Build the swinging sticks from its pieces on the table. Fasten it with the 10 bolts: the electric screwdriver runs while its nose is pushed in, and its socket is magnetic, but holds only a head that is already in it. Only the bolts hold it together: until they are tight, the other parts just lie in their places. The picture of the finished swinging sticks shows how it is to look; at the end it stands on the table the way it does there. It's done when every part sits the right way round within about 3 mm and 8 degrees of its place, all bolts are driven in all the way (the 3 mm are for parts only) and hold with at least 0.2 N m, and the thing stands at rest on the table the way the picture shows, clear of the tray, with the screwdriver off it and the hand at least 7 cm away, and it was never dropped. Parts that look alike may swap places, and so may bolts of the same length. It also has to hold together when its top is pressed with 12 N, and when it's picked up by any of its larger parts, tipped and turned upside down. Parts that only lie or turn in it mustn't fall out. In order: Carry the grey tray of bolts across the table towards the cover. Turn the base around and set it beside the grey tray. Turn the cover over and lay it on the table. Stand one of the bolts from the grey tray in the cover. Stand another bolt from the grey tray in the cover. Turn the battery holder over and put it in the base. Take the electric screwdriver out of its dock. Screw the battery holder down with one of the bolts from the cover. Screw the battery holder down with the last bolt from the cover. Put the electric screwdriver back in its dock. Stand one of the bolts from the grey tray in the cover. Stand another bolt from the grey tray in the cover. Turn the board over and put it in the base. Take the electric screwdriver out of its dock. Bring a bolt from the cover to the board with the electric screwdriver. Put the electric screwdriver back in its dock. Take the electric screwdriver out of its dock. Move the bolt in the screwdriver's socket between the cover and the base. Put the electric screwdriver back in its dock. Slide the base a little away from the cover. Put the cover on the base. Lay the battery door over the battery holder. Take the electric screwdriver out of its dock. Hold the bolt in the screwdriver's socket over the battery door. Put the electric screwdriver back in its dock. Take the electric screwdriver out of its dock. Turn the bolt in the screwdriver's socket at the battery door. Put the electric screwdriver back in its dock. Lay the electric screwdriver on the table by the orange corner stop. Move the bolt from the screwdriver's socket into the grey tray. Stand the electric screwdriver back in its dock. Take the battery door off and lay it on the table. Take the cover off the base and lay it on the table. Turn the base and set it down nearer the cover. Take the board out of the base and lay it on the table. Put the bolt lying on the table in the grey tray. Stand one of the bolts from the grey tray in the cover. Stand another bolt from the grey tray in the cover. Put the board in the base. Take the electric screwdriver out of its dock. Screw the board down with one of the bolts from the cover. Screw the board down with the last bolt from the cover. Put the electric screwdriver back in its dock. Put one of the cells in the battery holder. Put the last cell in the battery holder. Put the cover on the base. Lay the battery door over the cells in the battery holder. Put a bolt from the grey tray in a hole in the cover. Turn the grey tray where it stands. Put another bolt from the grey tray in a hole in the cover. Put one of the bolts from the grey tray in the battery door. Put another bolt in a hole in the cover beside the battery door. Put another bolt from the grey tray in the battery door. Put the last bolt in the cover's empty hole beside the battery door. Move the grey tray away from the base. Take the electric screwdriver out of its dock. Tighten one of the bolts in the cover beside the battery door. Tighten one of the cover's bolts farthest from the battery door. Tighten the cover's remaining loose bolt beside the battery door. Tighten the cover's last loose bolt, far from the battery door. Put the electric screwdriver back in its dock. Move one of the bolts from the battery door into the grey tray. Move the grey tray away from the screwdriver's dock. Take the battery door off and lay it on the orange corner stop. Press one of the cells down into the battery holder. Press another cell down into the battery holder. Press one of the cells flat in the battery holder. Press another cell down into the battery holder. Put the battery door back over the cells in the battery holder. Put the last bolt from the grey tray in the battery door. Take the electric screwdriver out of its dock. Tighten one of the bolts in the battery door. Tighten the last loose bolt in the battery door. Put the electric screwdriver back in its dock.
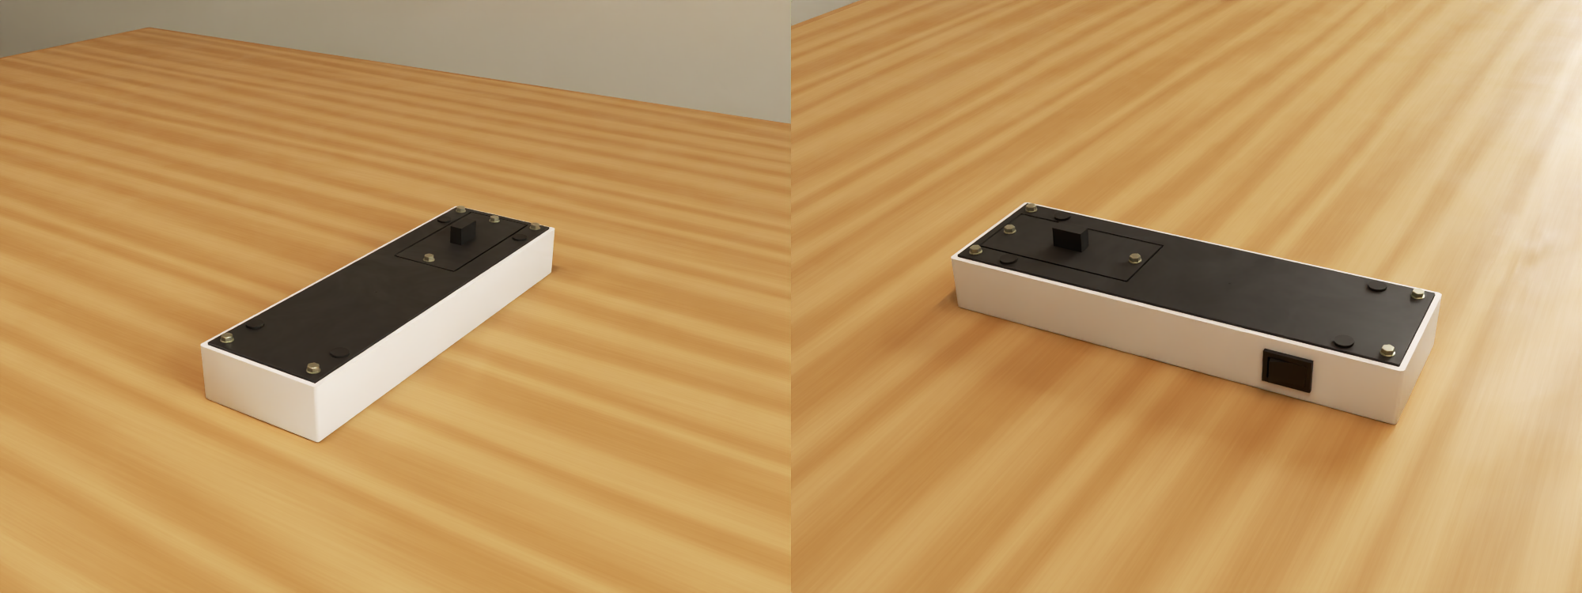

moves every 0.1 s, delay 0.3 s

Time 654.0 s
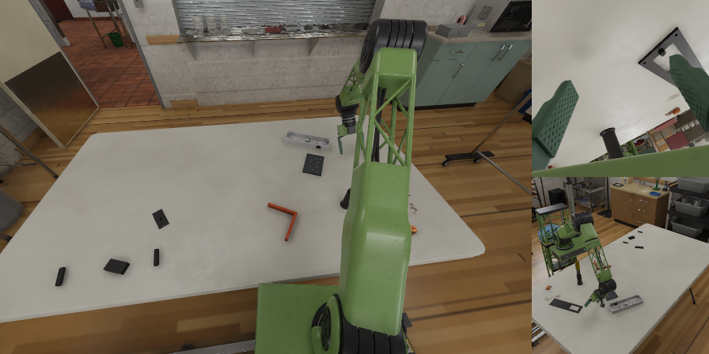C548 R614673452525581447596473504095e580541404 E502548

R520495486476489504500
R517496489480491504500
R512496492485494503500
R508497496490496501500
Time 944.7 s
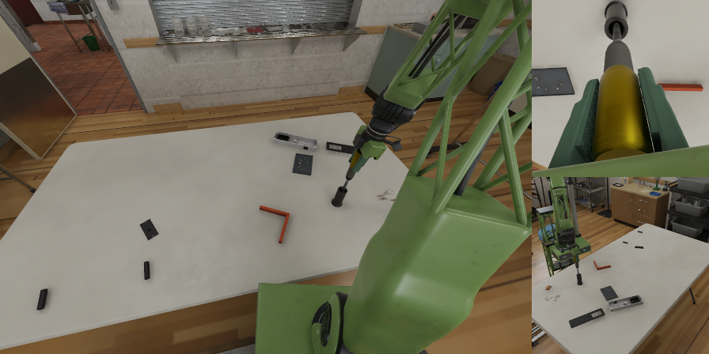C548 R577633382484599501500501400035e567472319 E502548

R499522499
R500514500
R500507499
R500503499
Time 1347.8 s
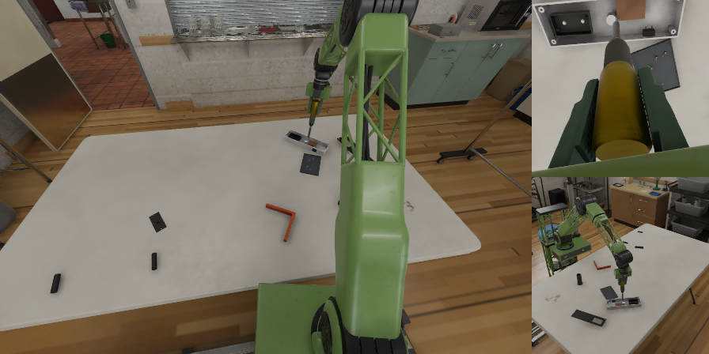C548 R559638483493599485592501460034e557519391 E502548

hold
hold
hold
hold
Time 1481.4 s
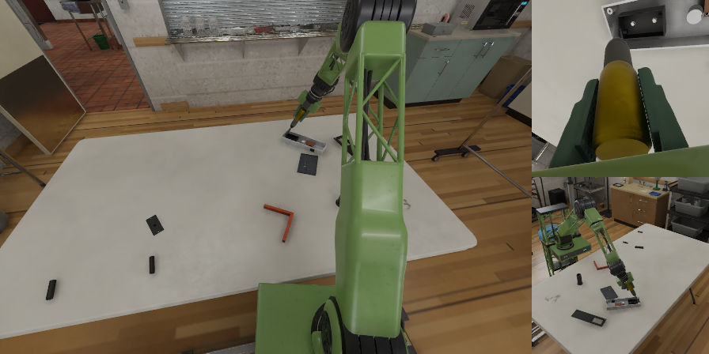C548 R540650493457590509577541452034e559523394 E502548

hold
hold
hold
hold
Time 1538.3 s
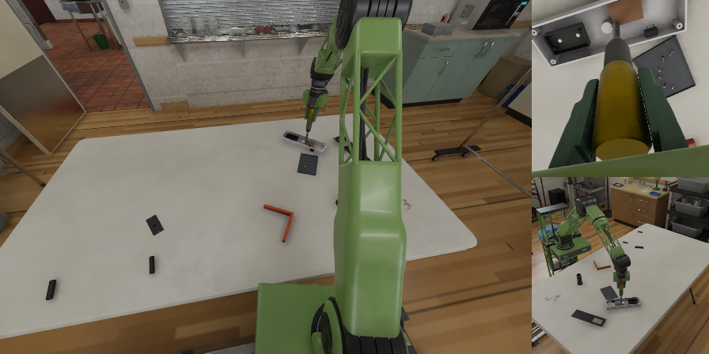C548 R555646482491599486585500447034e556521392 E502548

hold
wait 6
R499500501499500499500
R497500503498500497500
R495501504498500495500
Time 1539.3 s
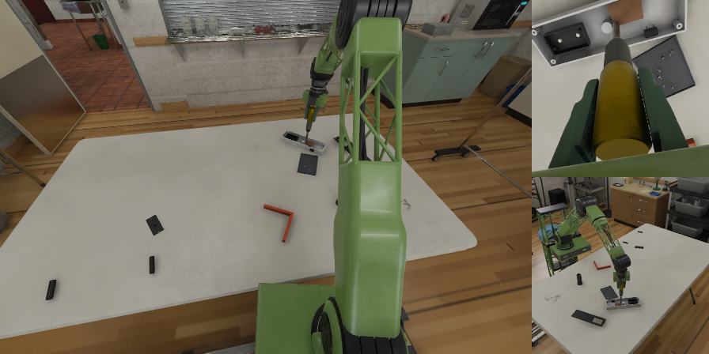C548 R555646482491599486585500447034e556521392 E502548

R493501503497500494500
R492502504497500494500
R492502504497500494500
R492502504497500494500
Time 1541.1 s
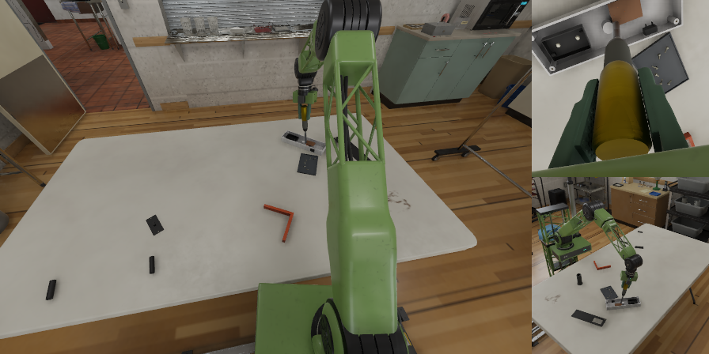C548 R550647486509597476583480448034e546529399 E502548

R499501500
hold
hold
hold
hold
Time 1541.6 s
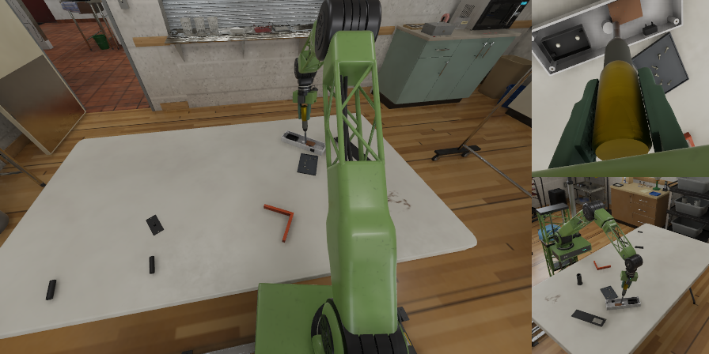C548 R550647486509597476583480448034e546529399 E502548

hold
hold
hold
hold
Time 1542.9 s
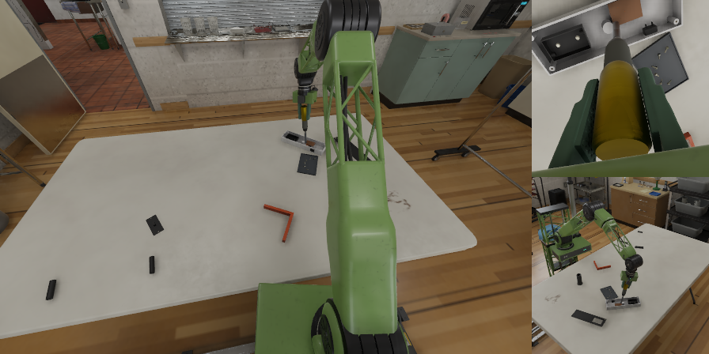C548 R549647486509597476583480448034e546529399 E502548

hold
hold
hold
hold
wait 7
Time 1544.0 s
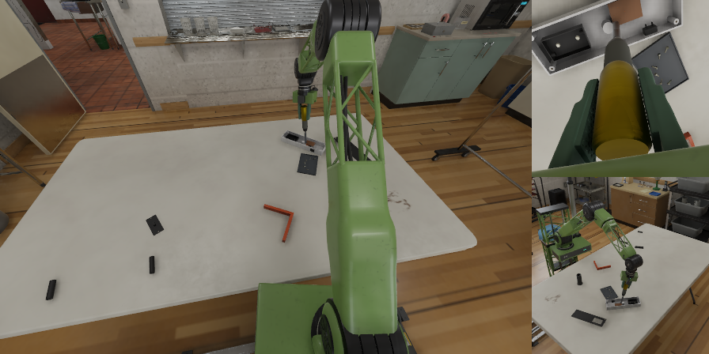C548 R549647486509597476583480448034e546529399 E502548

hold
hold
hold
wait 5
R498501501500500500500
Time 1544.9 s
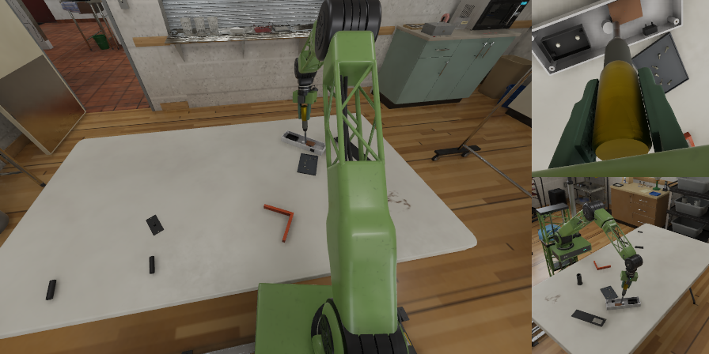C548 R549647486508597476583480448034e546529399 E502548

R497502502499500498500
R495503502498500497500
R495503502498500497500
R496503502498500498500
hold
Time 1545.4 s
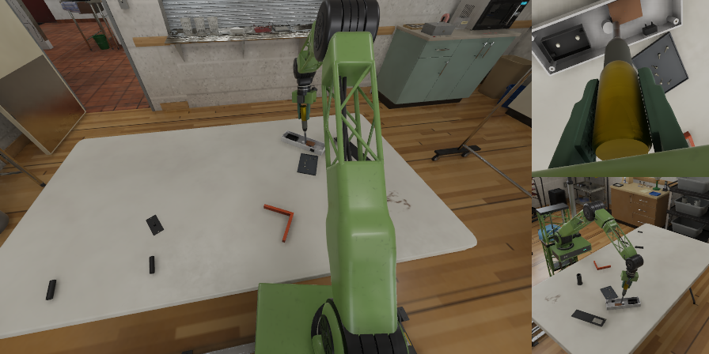C548 R549647486510596475582478448034e545530399 E502548

hold
hold
hold
hold
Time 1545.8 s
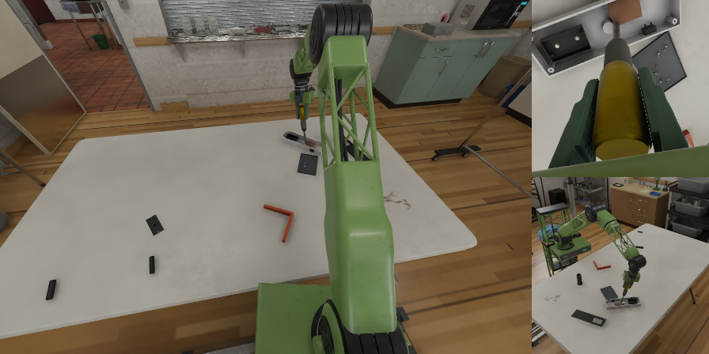C548 R547648486513595473582474448034e543532401 E502548

hold
hold
hold
hold
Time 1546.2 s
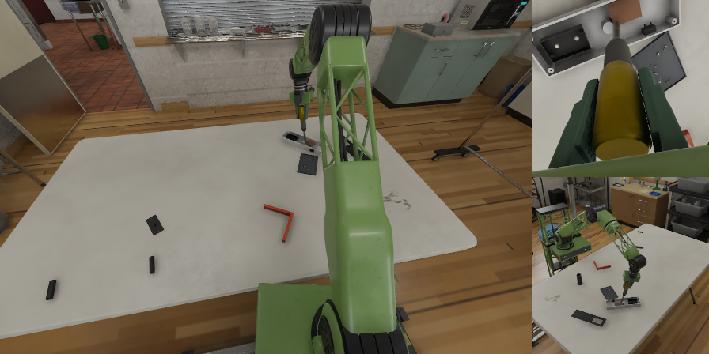C548 R547648487514595472582473449034e543532401 E502548

hold
hold
hold
hold
hold
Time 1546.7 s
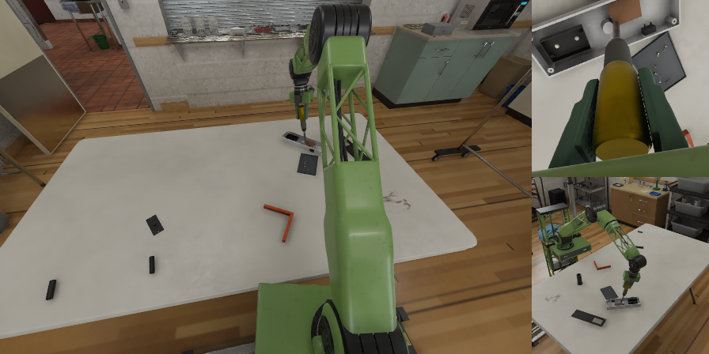C548 R547648487514595473582473449034e543532401 E502548

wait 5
R499502501500500500500
R498502502499500498500
R496502503498500497500
R496503503498500497500
R497503502
hold
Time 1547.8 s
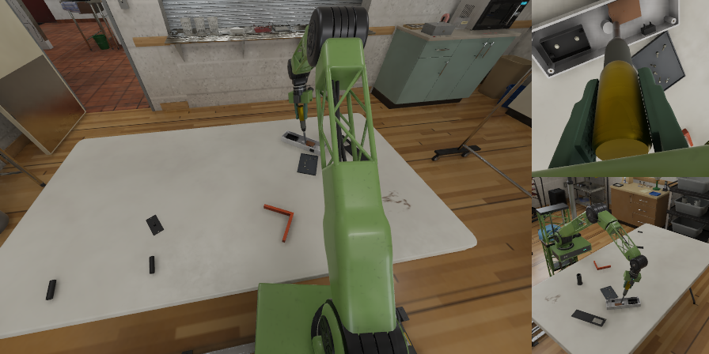C548 R547648487516594471581470449034e542533402 E502548

hold
hold
hold
hold
hold
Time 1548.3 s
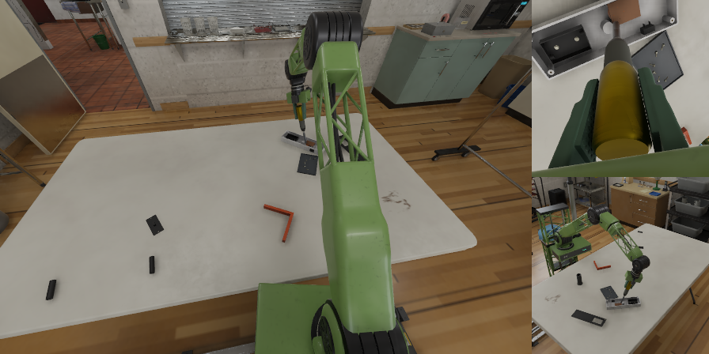C548 R546648488518593469580467450034e540536404 E502548

hold
hold
hold
hold
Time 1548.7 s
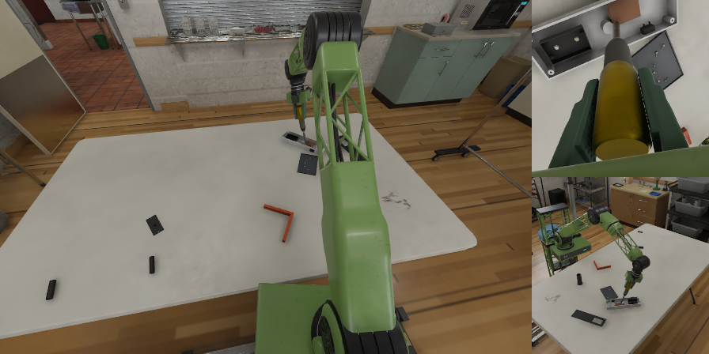C548 R546648488519593469580467450034e540536404 E502548

hold
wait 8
R499502500501500500500
R498503501500500499500
R497503502499500498500
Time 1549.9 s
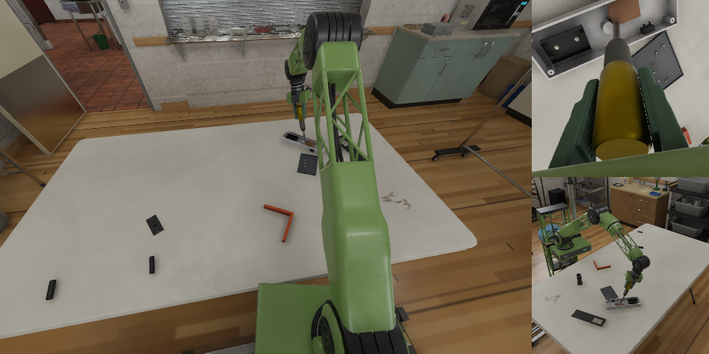C548 R546648488519593469580467450034e540536404 E502548

R497503502499500498500
R497503502499500499500
hold
hold
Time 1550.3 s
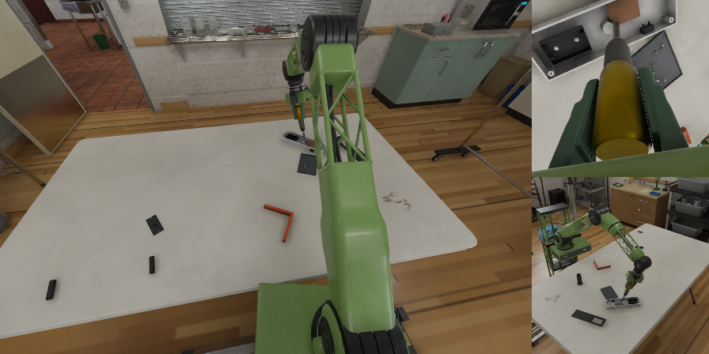C548 R545649488522592468579464450034e538537404 E502548

hold
hold
hold
hold
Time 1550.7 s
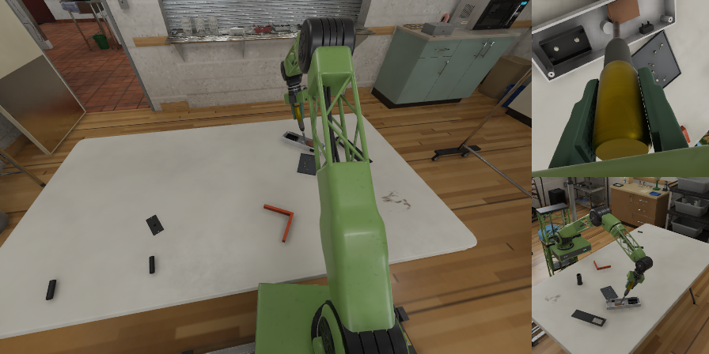C548 R544649489523591467578462450034e537539406 E502548

hold
hold
hold
hold
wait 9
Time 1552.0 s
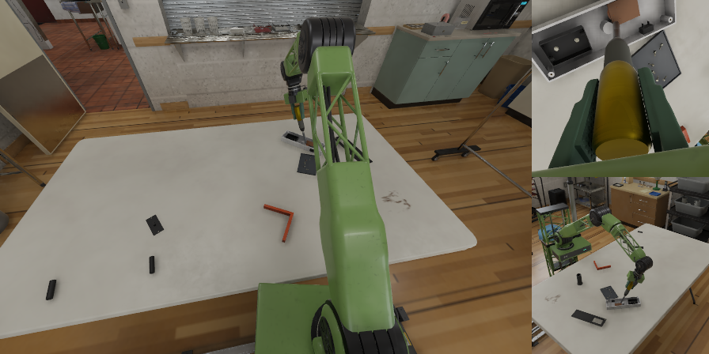C548 R544649489523591467578462450034e537539406 E502548

hold
hold
hold
hold
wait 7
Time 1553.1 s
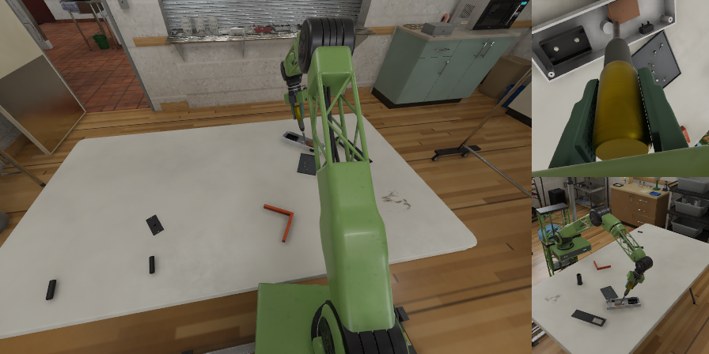C548 R544649489523591467578462450034e537539406 E502548

hold
hold
hold
hold
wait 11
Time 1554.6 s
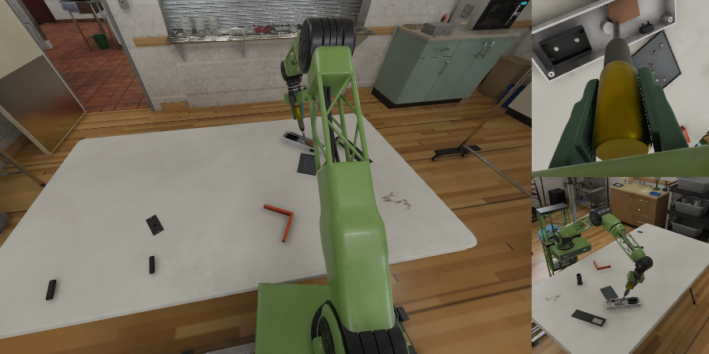C548 R544649489523591467578462450034e537539406 E502548

hold
hold
hold
hold
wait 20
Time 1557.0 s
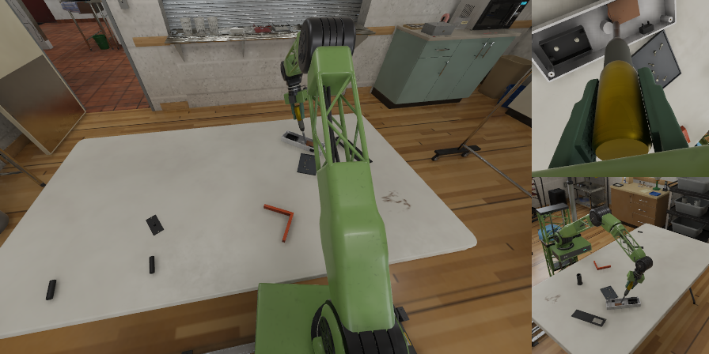C548 R544649489523591467578462450034e537539406 E502548

hold
hold
hold
hold
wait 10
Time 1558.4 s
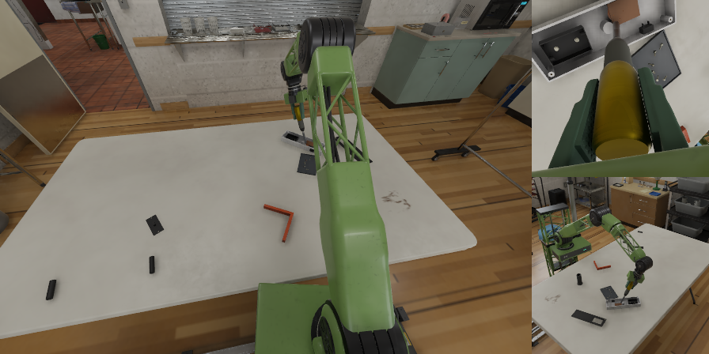C548 R544649489523591467578462450034e537539406 E502548

hold
hold
hold
hold
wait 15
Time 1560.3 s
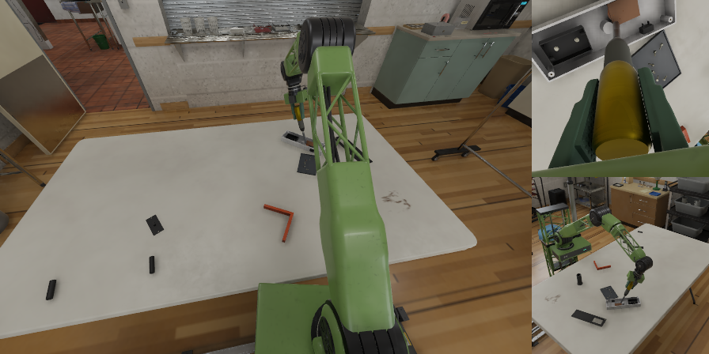C548 R544649489523591467578462450034e537539406 E502548

hold
hold
hold
hold
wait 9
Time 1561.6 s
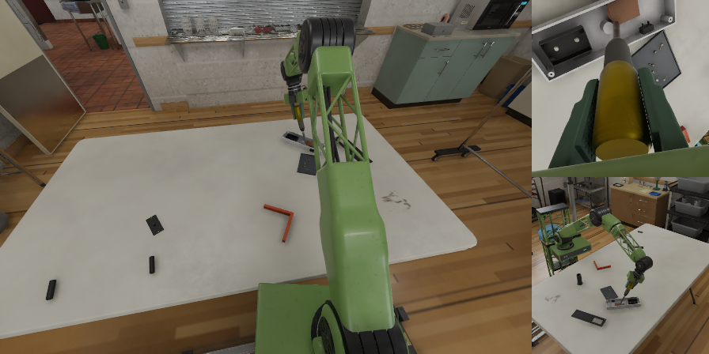C548 R544649489523591467578462450034e537539406 E502548

hold
hold
hold
hold
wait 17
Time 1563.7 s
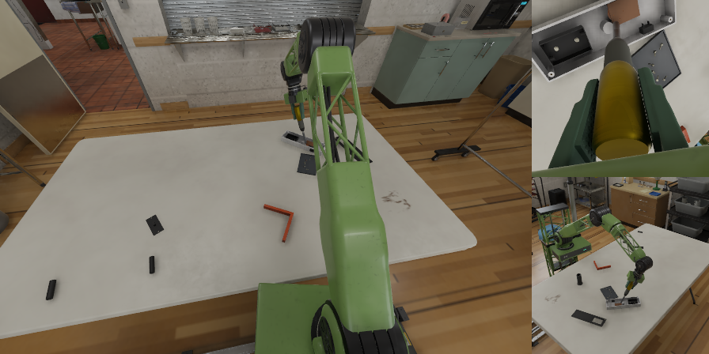C548 R544649489523591467578462450034e537539406 E502548

hold
hold
hold
hold
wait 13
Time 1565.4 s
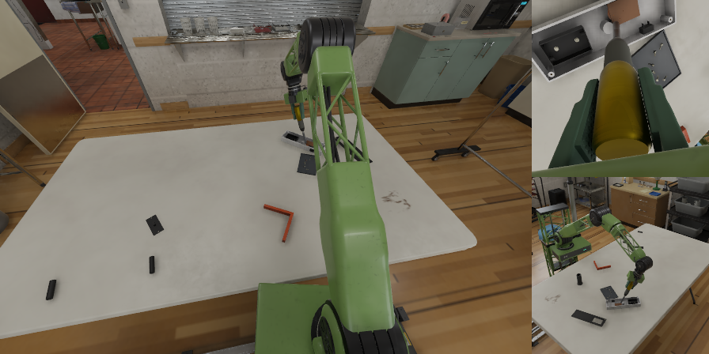C548 R544649489523591467578462450034e537539406 E502548

hold
hold
hold
hold
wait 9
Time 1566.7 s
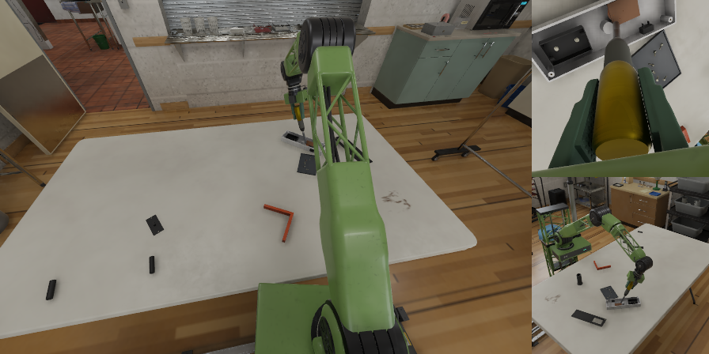C548 R544649489523591467578462450034e537539406 E502548

hold
hold
hold
hold
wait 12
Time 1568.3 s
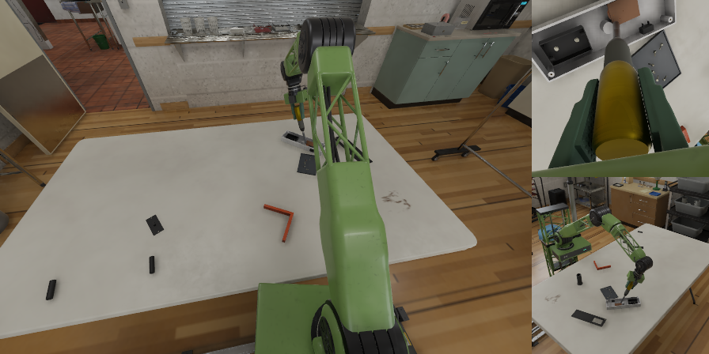C548 R544649489523591467578462450034e537539406 E502548

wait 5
R500501499
R503500498502500503500
R506498497504500506500
R508497496504500508500
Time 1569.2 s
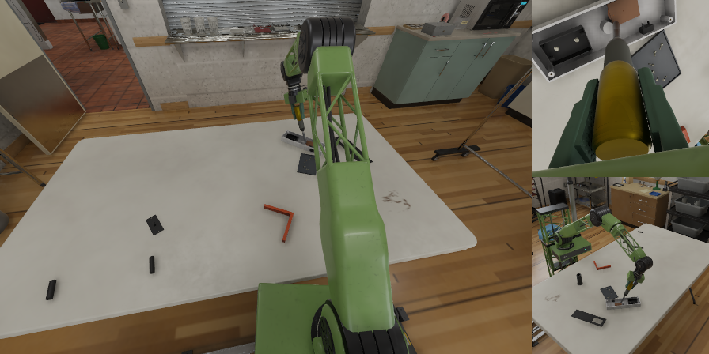C548 R544649488523591467578462450034e537539406 E502548

R509496495505500508500
R509496495506500508500
R511496494506500509500
R512497493506500510500
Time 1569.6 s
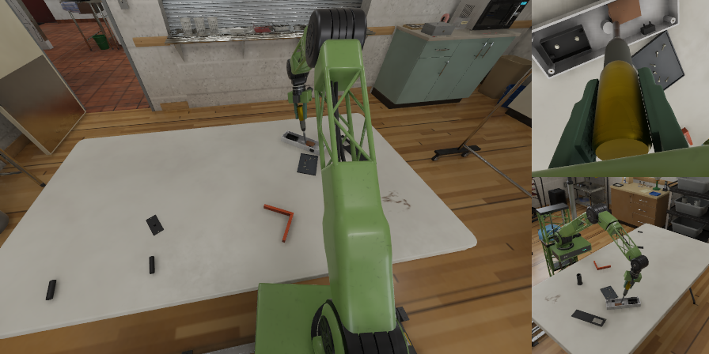C548 R547648487515595471581472449034e541534403 E502548

R513497493506500510500
R513497492505500509500
R511497493504500507500
R506497496502500503500
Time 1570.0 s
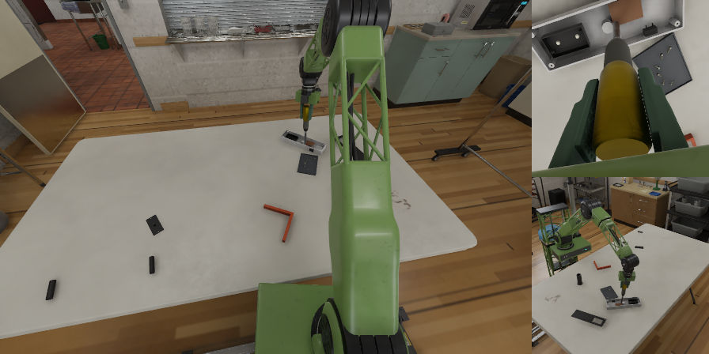C548 R552647484500598481584489447034e549526397 E502548

R502498499
hold
hold
hold
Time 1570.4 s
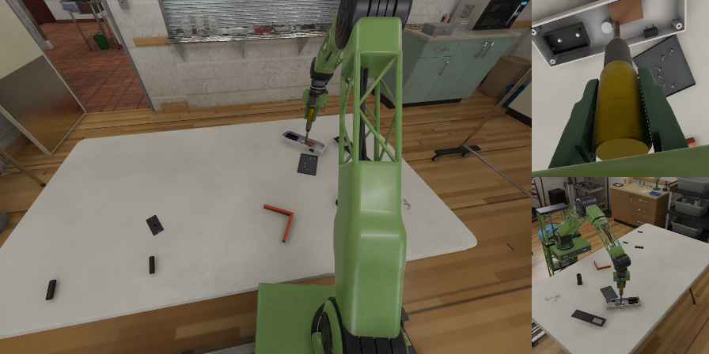C548 R555646482492599486584500446034e555521392 E502548

hold
hold
hold
hold
hold
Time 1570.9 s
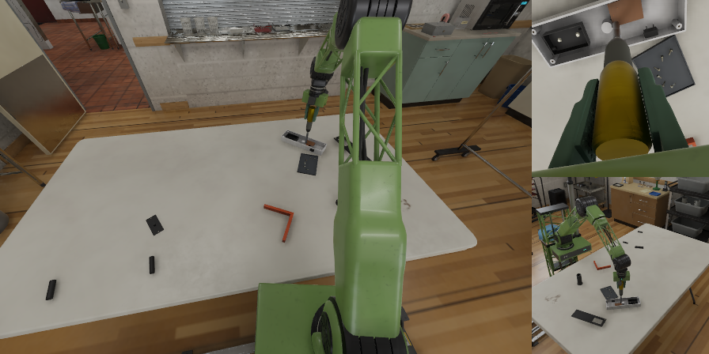C548 R555646482492599486585499447034e555521392 E502548

R500498500
hold
hold
hold
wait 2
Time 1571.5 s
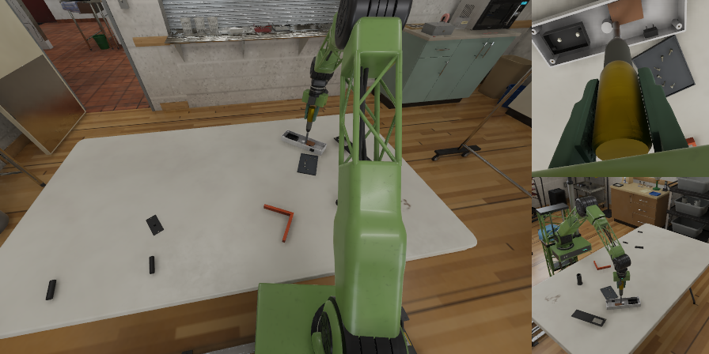C548 R555646482492599486584499447034e555521392 E502548

hold
hold
hold
hold
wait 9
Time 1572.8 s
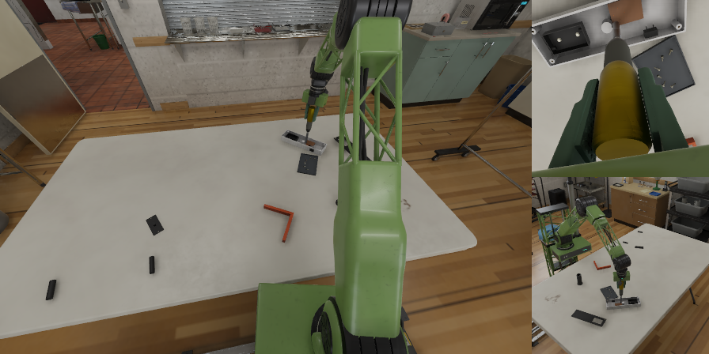C548 R555646482492599486585499447034e555521392 E502548

hold
hold
hold
hold
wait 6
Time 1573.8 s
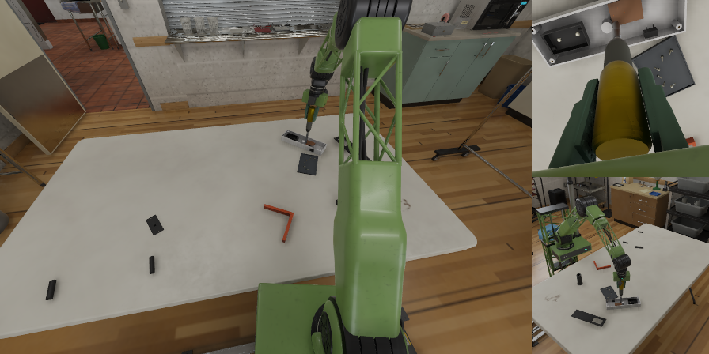C548 R555646482492599486585499447034e555521392 E502548

hold
hold
hold
hold
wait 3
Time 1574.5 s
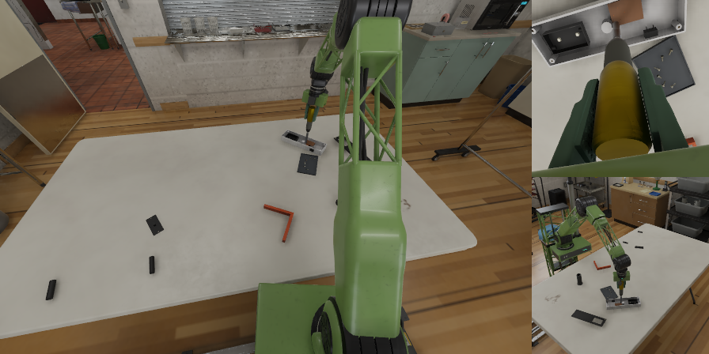C548 R555646482492599486585499447034e555521392 E502548

hold
hold
hold
hold
hold
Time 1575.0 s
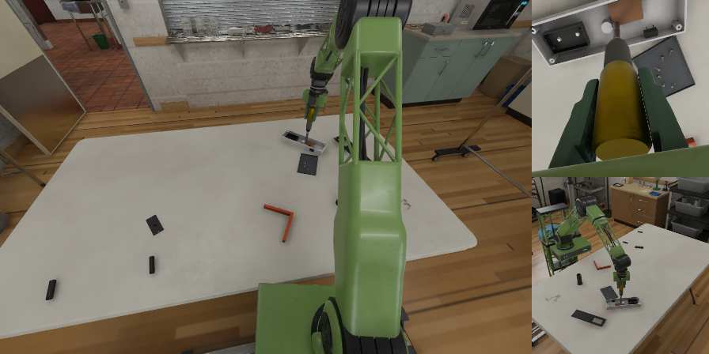C548 R555646482492599486585499447034e555521392 E502548

hold
hold
hold
hold
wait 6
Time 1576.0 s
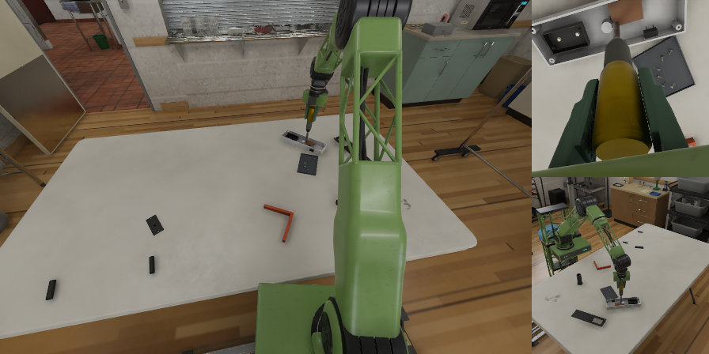C548 R555646482492599486585499447034e555521392 E502548

hold
hold
hold
hold
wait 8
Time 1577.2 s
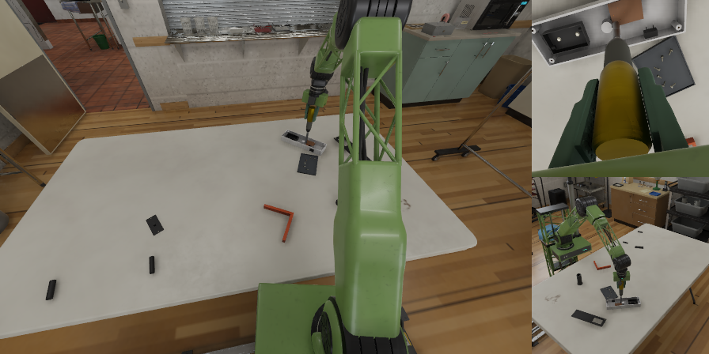C548 R555646482492599486584499447034e555521392 E502548

hold
hold
hold
hold
hold
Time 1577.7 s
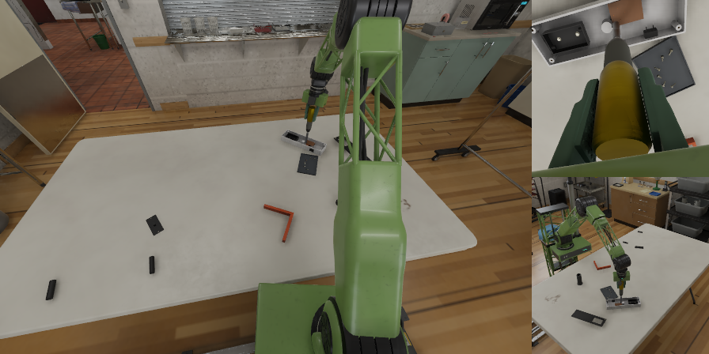C548 R555646482492599486584499447034e555521392 E502548

hold
hold
hold
hold
